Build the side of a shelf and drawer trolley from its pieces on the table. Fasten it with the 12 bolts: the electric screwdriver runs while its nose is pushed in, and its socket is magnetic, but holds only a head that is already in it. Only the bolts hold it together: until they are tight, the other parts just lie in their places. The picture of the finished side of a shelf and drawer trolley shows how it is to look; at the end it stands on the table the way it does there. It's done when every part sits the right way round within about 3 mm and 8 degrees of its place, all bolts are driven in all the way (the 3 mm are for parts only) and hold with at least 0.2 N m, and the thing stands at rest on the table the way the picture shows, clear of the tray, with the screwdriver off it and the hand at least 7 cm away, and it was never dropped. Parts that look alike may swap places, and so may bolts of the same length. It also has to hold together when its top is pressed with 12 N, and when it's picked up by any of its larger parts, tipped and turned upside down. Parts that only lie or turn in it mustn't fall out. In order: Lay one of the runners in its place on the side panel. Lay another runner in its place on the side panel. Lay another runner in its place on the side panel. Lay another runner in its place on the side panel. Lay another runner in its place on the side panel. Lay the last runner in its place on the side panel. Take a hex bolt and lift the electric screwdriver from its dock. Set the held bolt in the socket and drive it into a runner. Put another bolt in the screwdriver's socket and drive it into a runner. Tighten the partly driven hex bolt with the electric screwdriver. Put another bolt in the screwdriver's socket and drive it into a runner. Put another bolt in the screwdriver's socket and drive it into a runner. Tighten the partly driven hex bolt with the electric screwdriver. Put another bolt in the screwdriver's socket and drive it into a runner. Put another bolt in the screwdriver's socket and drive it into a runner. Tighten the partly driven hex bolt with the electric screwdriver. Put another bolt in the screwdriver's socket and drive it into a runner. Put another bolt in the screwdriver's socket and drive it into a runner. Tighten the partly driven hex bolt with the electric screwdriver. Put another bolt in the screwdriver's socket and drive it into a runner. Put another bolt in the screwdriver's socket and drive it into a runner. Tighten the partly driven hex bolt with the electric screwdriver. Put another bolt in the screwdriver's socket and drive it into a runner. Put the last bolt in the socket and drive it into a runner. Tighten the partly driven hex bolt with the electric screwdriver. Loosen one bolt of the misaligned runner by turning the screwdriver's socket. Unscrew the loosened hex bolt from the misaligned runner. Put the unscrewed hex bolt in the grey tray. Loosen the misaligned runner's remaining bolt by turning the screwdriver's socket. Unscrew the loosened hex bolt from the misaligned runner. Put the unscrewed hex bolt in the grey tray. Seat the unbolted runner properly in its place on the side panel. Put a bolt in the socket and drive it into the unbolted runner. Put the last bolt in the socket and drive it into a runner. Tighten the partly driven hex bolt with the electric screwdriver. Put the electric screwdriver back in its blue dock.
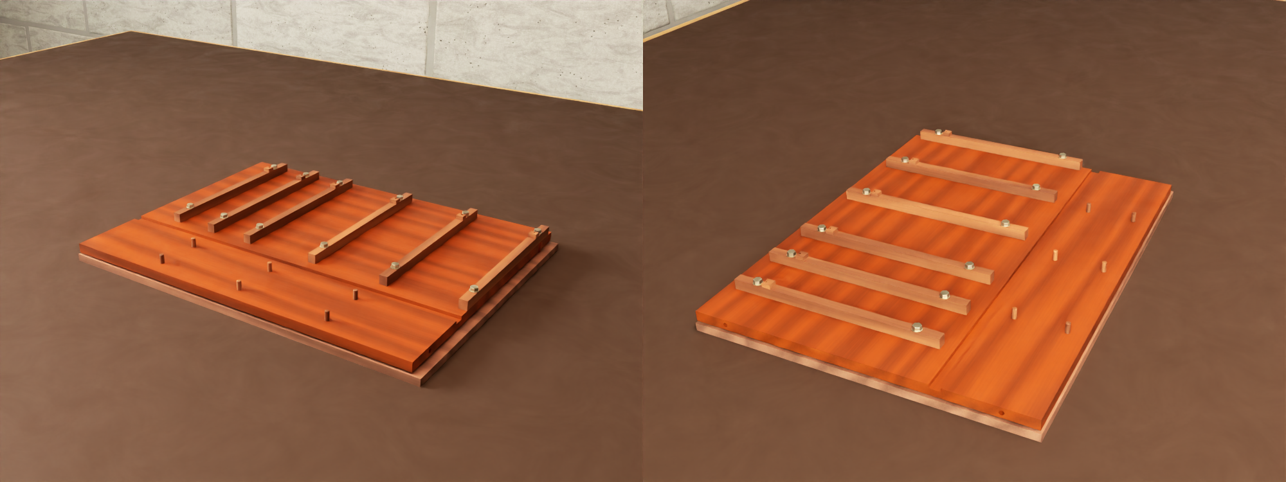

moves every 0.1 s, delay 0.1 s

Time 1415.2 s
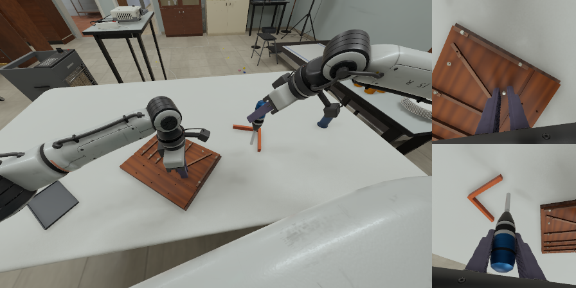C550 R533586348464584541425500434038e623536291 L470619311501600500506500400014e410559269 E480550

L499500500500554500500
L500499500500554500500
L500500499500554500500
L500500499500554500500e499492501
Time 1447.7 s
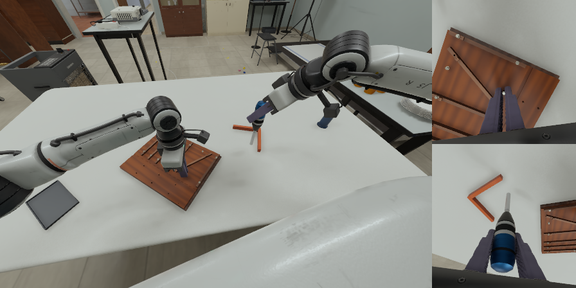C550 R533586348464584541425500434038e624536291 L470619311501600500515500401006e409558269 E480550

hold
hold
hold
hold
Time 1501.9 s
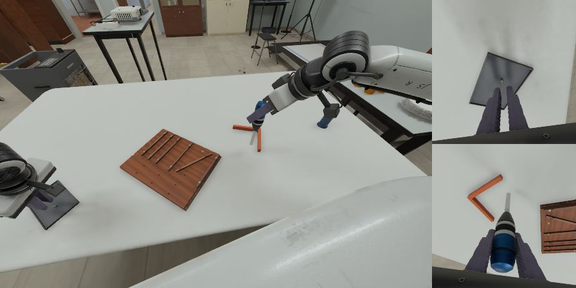C550 R533586348464584541425500434038e624536291 L366617282458591500500500400012e370542214 E480550

L496498500500500489500
L498498500500500492500
L499498500500500495500
hold
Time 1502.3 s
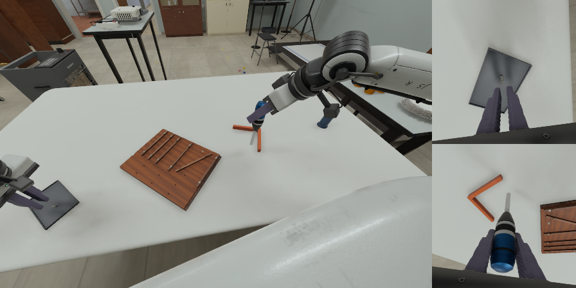C550 R533586348464584541425500434038e624536291 L364616282475597500500500400012e369541209 E480550

hold
hold
hold
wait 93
L501495500
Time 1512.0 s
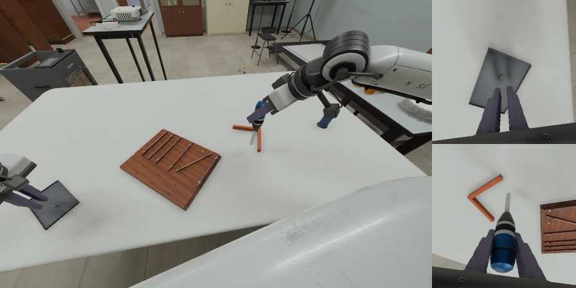C550 R533586348464584541425500434038e623536291 L364616282477597500500500400012e369541209 E480550

L502488501500500499504
L512485506501500495500e500493504
L526486512501499490503
L537491517500499486500
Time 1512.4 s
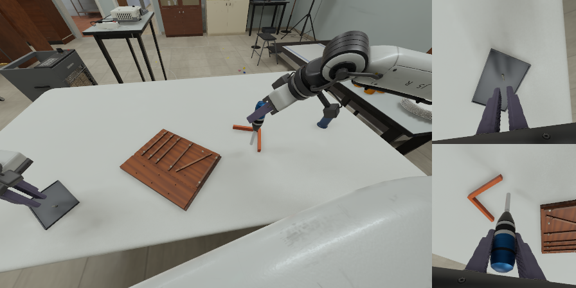C550 R533587348464584541425500434038e624536291 L366612283480598501500501400012e369540210 E480550

L544498521500500484500
L547501522501500483500
L548501521501499482503e504503518
R494499499500499500500e497501504 L547500521501499482500
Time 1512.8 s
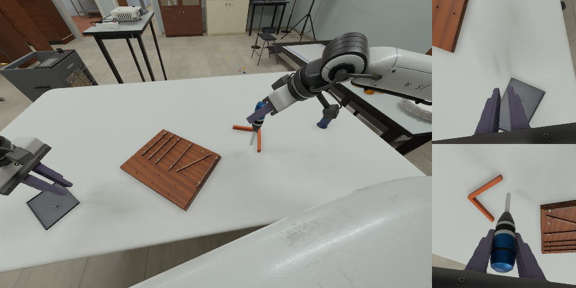C550 R533587348464584541425500434038e624536291 L384611292503600502501502400015e370540218 E480550

R487499498500497500500 L545499522501499482505e505505518
R477498497500495500500 L545498521501499482500
R467497496500494500500 L546496522502499483500
R460498495500492500500 L547499521501499483500
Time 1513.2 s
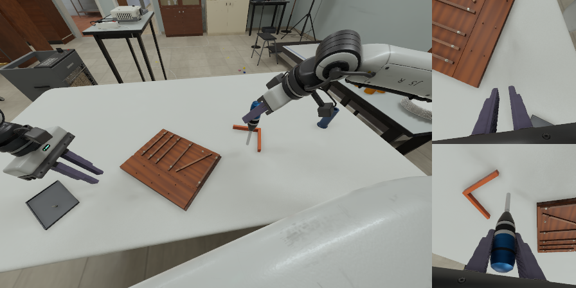C550 R527586347462584540428500431038e620534295 L404610302530595504504503400020e373542227 E480550

R455497494501491500500 L546499521501499482503
R454497493501490500500 L545498521501500482500
R454497494500490501500 L545497522501500483500e512513520
R454498494500491501500 L546497521500499483500
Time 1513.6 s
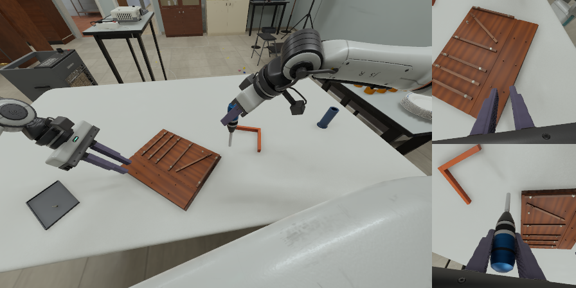C550 R508586345458584535438501422038e608532308 L424610312554584505505503400023e377549236 E480550

R455497494500491501500 L546498521501499482503
R460500495500492500500 L545498521501499482500
R469504496501494500500 L545497522501499483500
R482509497501496501500 L546496522501500483500e522519521
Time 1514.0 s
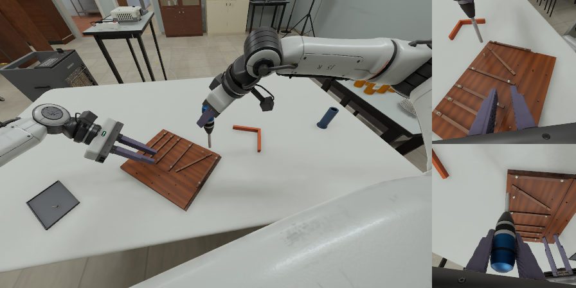C550 R488586342453584528449500414038e592531317 L444610322574567506507502400026e384557245 E480550

R493512499500498501500 L546496522500500483503
R499509500 L542496521500499484500
R500503500 L537496519501499485500
L528497514501499488500
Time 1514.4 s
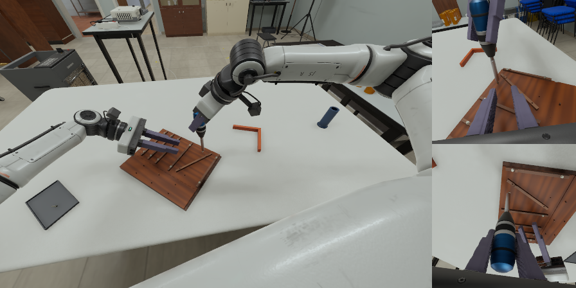C550 R483590341452583527452500412038e588533319 L464608332589545507507501400029e395565255 E480550

L520498509500499492500
L511499505500499496500
hold
hold
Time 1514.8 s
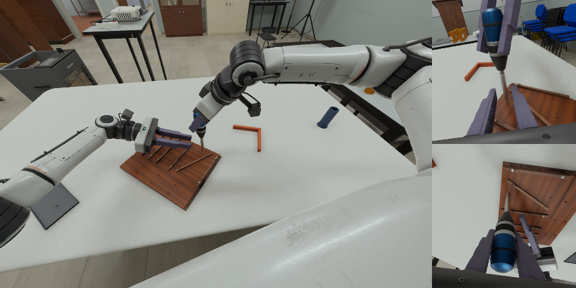C550 R483590341452583527452500412038e588533319 L473608337594533508508500400029e403570259 E480550

hold
hold
hold
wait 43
Le503506499
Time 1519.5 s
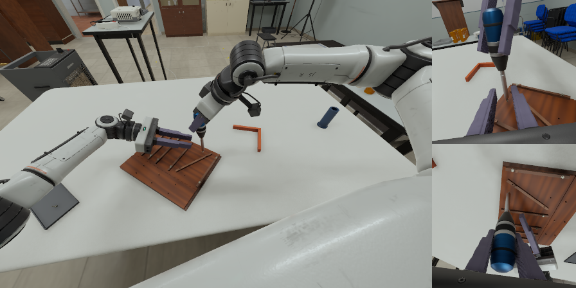C550 R483590341452583527452500412038e588533319 L473608337594533508508501400029e403570259 E480550

Le507512498
Le509514498
Le509514498
Le510514498
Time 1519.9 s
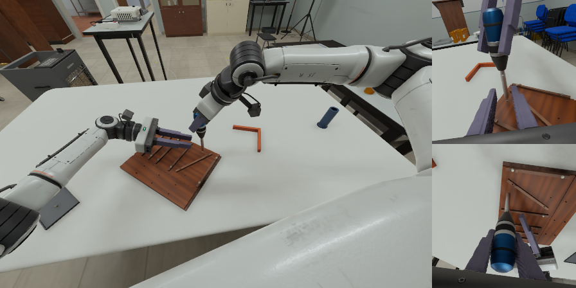C550 R483591341452583527452500412038e588533319 L473608337594533508508501400029e405575258 E480550

Le511514499
Le512513499
Le511511500
hold
